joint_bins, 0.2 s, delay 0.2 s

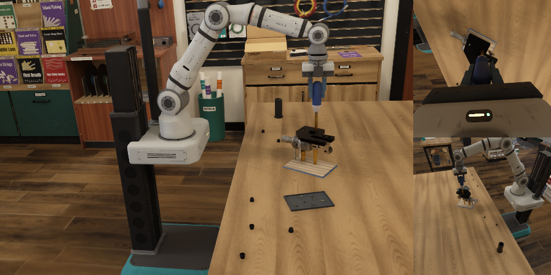R joints 8 29 79 0 72 83, 642 -81 298, 0 0 -100, 100 -1 0, 34. Torso joints 455. Base. Camera 529 -1617 758, -19 91 -38, 98 18 -7

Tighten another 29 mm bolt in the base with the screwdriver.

128 128 129 128 127 128 1 128 128 128 128
